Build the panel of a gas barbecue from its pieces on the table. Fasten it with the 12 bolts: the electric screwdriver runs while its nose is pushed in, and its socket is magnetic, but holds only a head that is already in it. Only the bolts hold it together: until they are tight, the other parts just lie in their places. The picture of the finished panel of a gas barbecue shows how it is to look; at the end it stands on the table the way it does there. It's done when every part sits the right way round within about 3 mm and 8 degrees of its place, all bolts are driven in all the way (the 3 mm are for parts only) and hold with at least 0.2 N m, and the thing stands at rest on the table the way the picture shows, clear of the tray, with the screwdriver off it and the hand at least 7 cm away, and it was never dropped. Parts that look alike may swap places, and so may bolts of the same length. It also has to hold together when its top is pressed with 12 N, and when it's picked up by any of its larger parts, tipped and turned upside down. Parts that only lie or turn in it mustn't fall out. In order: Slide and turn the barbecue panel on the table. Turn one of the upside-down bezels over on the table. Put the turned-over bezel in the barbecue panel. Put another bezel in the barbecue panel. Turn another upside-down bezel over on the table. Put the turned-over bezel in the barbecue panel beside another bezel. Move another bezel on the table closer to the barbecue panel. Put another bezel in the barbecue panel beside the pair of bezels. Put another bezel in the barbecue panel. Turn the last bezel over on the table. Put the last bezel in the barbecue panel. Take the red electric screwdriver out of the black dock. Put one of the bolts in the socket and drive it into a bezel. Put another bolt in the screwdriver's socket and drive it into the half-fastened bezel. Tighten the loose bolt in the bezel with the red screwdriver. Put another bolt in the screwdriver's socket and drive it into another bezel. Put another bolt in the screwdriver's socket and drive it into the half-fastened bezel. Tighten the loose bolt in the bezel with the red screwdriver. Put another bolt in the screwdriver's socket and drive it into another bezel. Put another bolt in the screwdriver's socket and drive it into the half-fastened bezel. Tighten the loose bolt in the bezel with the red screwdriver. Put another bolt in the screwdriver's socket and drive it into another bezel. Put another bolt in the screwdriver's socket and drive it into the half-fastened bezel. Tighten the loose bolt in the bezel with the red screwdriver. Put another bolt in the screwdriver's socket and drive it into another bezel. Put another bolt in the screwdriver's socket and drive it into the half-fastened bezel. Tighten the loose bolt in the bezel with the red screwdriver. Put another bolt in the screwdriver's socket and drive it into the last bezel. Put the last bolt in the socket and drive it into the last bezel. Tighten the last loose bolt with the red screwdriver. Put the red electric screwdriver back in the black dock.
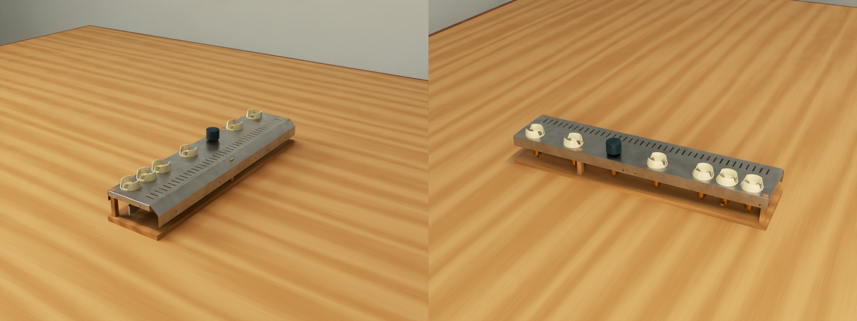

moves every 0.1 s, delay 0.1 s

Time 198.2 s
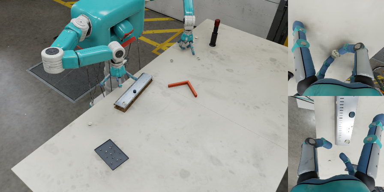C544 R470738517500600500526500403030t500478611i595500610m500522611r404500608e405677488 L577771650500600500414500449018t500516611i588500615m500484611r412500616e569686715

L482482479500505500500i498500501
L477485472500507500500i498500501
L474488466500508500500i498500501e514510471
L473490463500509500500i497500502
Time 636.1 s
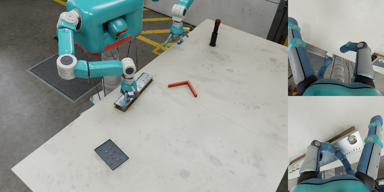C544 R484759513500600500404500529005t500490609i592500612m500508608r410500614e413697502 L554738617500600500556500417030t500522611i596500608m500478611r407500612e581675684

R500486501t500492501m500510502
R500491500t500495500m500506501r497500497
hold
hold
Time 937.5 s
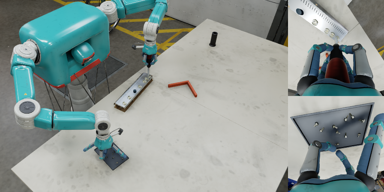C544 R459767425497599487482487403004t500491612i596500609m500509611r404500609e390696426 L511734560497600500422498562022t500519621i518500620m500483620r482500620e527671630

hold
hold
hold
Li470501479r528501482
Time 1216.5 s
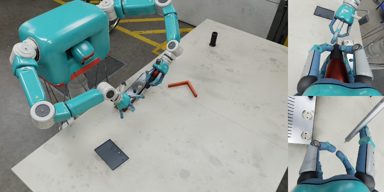C544 R489753489554579529547501412006t500490609i573500624m500509609r419500620e400707434 L511727508442563449426433501022t500519621i518500621m500483621r482500621e530667601

Lt499479488i471505480m495527481r533504477
Ri497500501 Lt499479488i471505480m495527481r533504477
Ri497500501 Li471505480m495527481r533504477
Li471505480m495527481r532504477
Ri499500500 Li471505480m495527481r532504477
Li471505480m495527481r533504477
Ri501500500 Li471505480m495527481r533504477
Ri503500499 Li471505480m495527481r533504477
Lt499479487i471505480m495527481r532504477
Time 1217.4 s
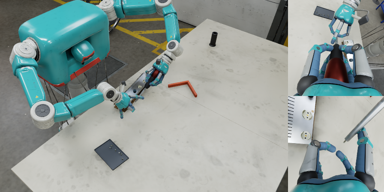C544 R489753489554579529547501412006t500490609i570500625m500509609r419500620e400707434 L511727508442563449426433501022t500519621i518500621m500483621r482500621e530667601

R499498501 Lt499479487i471505480m495527481r532504477
Ri502500499 Lt499479488i471505480m495527481r533504477
Ri503500499 Lt499479488i471505480m495527481r533504477
Ri503500499 Lt499479488i471505480m495527481r533504477
Ri502500499 Lt499479487i471505479m495527481r533504476
Ri501500499 Lt499479487i471504479m495527481r533504476
Ri501500499 Lt499479488i471504480m495527481r533504477
Lt499479488i471504480m495527481r533504477
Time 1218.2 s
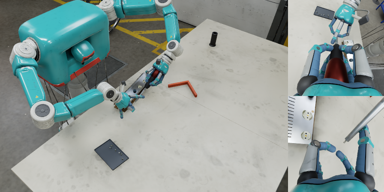C544 R489753489554579529547501412006t500490609i574500623m500509609r419500620e400707434 L511727508442563449426433501022t500519621i518500621m500483621r482500621e530667601

Lt499479488i471504480m495527481r533504477
Lt499479487i471504479m495527481r533504476
Ri499500500 Lt499479487i471504479m495527481r533504476
Ri499500501 Lt499479487i471504479m495527481r533504476
Ri499500501 Lt499479488i471504480m495527481r533504477
Ri498500501 Lt499479488i471504480m495527481r533504477
Ri497500501 Lt499479488i471504480m495527481r533504477
Lt499479487i471504479m495527481r533504476
Lt499479487i471504479m495527481r533504476
Lt499479488i471504480m495527481r533504477
Ri498500501 Lt499479488i471504480m495527481r533504477
Lt499479487i471504479m495527481r533504476
Lt499479487i471504479m495527481r533504476
Ri498500501 Lt499479488i471504480m495527481r533504477
Ri498500501 Lt499479488i471504480m495527481r532504477
Lt499479488i471504480m495527481r533504477
Lt499479487i471504479m495527481r533504476
Lt499479487i471504479m495527481r533504476
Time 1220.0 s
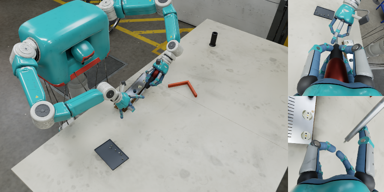C544 R489753489554579529547501412006t500490609i572500624m500509609r419500620e400707434 L511727508442563449426433501022t500519621i518500621m500483621r482500621e530667601

Lt499479488i471504480m495527481r533504477
Lt499479488i471504480m495527481r532504477
Lt499479488i471504480m495528481r533504477
Ri499500500 Lt499479487i471504479m495528481r533504476
Lt499479487i471504479m495527481r533504476
Lt499479488i471504480m495527481r532504477
Lt499479488i471504480m495527481r532504477
Lt499479487i471504479m495527481r533504476
Lt499479487i471504479m495527481r533504476
Ri499500501 Lt499479488i471504480m495527481r533504477
Lt499479488i471504480m495527481r532504477
Lt499479488i471504480m495528481r533504477
Ri498500501 Lt499479487i471504479m495528481r533504476
Lt499479488i471504480m495527481r533504477
Ri499500500 Lt499479488i471504480m495527481r532504477
Lt499479488i471504480m495528481r532504477
Lt499479487i471504479m495528481r533504476
Ri501500500 Lt499479487i471504479m495527481r533504476
Lt499479488i471504480m495527481r533504477
Lt499479487i471504479m495527481r532504477
Ri499500500 Lt499479487i471504479m495528481r532504477
Ri499500500 Lt499479488i471504480m495528481r533504477
Lt499479488i471504480m495528481r533504477
Ri501500500 Lt499479488i471504480m495527481r533504477
R499498500 L500497501t499479488i471504480m495527481r533504477
R497498498500500500500 L502494503t499479488i471504480m495528481r533504477
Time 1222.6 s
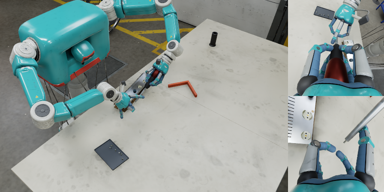C544 R489753489554579529547501412006t500490609i574500624m500509609r419500620e400707434 L511727508442563449426433501022t500519621i518500621m500483621r482500621e530667601

R494497494501502501500i499500500 L503491507500501498500t499479487i471504479m495528481r533504476
R492495487502506504500i499500500 L504488513500503494500t499479487i471504479m495528481r533504476
R492495479504510507500t500499502i521500486m500502502r484500488 L503486519501505490500t499479487i471504479m495527481r533504476e496479512
R492497472507516511500 L500485525501508486500t499479487i471504479m495528481r533504476
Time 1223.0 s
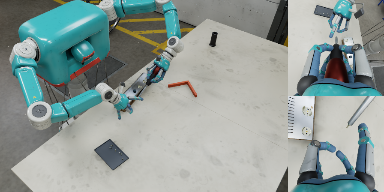C544 R487752485552581528541505409006t500490609i574500623m500509610r418500620e398706432 L513724512444567451422437503022t500519621i518500621m500483621r482500621e530664604

R493499466509522514500t500499501i519500487m500500501r488500490 L497487529502511482500t499479487i471504479m495528481r533504476
R495501462509526516500t500501500 L495489531503513480500t499479488i471504480m495528481r533504477
R496504461508529517500m500498499 L493491531505515480500t499479488i471504480m495528481r533504477
R496506461508530516500t500503498i499500500m500496497r501500501 L492494530506516480500t499479487i471504479m495527481r533504476e490474509
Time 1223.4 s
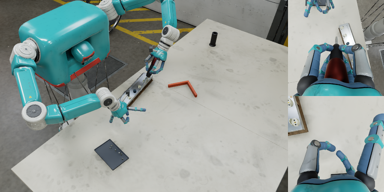C544 R484753469542588522505523403007t500490611i596500609m500510611r405500609e395704430 L512720524457582462410460516022t500519621i518500621m500483621r482500621e526652611

R496507462507530515500t500504497i495500504m500493495r504500503 L492497528506516480500t499479487i471504479m495527481r533504476
R496508461506531515500t500504497i495500504m500494496r505500504 L490499528506517481500t499479488i471504480m495527481r533504477
R496510461504531514500t500499502i502500498m500503503r498500498 L490502528508517483500t499479488i471504480m495527481r533504477
R496511462503532514500i504500497r497500498 L490504527509518484500t499479487i471504479m495527481r533504476
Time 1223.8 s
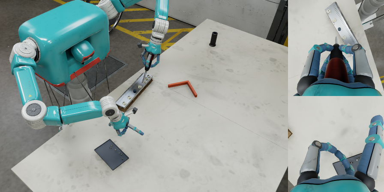C544 R482757452529594515455528415000t500493608i592500612m500505607r408500612e395702430 L509720537476595479408485537022t500519621i518500621m500483621r482500621e522642615

R495511462502532513500m500504503 L490505526509517484500t499479487i471504479m495527481r533504476e492485495
R495511462501532512500r498500499 L491507524509515487500t499479487i471504479m495527481r533504476
R496510464500531511500 L492506519507512490500t499479487i471504479m495527481r533504476
R497511469499527509500 L495505512505509493500t499479487i471504479m495527481r533504476
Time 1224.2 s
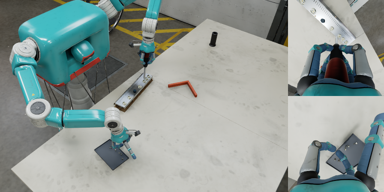C544 R480763435515599507416517448004t500491611i596500608m500509611r404500608e399701431 L506724548494600496418497557022t500519621i518500621m500483621r482500621e519637614

R496509475498522507500 L497502507503505496500t499479487i471504479m495527481r533504476
R496506483498515505500 L498499504502502499500t499479487i471504479m495527481r533504476
R498502490499509503500 Lt499479487i471504479m495527481r533504476
Lt499479487i471504479m495527481r533504476
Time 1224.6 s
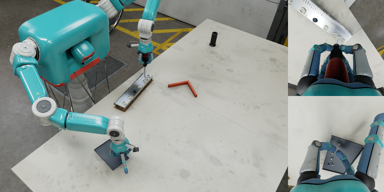C544 R479767425507600502403507475004t500491611i596500608m500509611r405500609e404702434 L505725551499600500422499563022t500519621i518500621m500483621r482500621e519636613

L499498500t499479487i471504479m495527481r533504476
Lt499479487i471504479m495527481r533504476
Lt499479487i471504479m495527481r533504476
Lt499479487i471504479m495527481r533504476
Lt499479487i471504479m495527481r533504476
Lt499479487i471504479m495527481r533504476
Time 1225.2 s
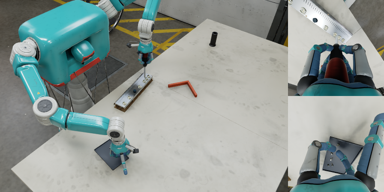C544 R479767424506600502403507477004t500491611i596500608m500509611r405500609e405701434 L505725551499600500422499562022t500519621i518500621m500483621r482500621e519636612

Lt499479487i471504479m495527481r533504476
Lt499479487i471504479m495527481r533504476
Lt499479487i471504479m495527481r533504476
Lt499479487i471504479m495527481r533504476
Lt499479487i471504479m495527481r533504476
Lt499479487i471504479m495527481r533504476
Lt499479487i471504479m495527481r533504476
Lt499479487i471504479m495527481r533504476
Lt499479487i471504479m495527481r533504476
Lt499479487i471504479m495527481r533504476
Lt499479487i471504479m495527481r533504476
Lt499479487i471504479m495527481r533504476
Lt499479487i471504479m495527481r533504476
Lt499479487i471504479m495527481r533504476
Lt499479487i471504479m495527481r533504476
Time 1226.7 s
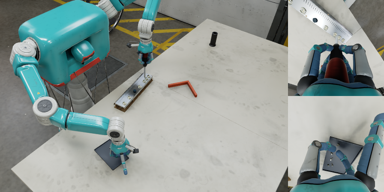C544 R479767424506600502403507477004t500491611i596500608m500509611r405500609e405701434 L505725551498600500422499562022t500519621i518500621m500483621r482500621e519636612

Lt499479487i471504479m495527481r533504476
Lt499479487i471504479m495527481r533504476
Lt499479488i471504479m495527481r533504477
Lt499479488i471504479m495527481r533504477
Lt499479487i471504479m495527481r533504476
Lt499479487i471504479m495527481r533504476
Lt499479488i471504479m495527481r533504477
Lt499479488i471504479m495527481r533504477
Lt499479488i471504479m495527481r533504477
Lt499479487i471504479m495527481r533504476
Lt499479487i471504479m495527481r533504476
